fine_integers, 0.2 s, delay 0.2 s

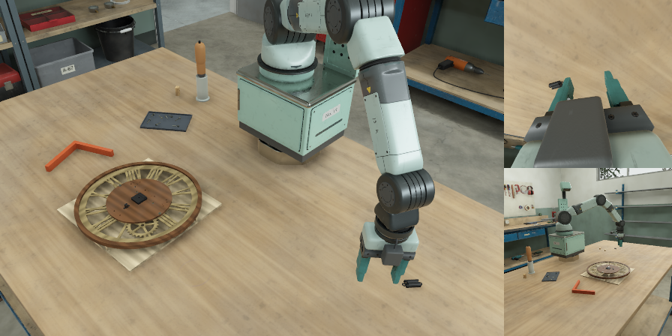R 279 474 63, 1 -1 -100, 67 -74 2, 60. Camera 889 698 791, -57 -54 -62, -70 71 2
27875,47429,6335,29192,11160,130,6046

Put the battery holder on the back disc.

20927,51412,4377,28673,12758,16,6046
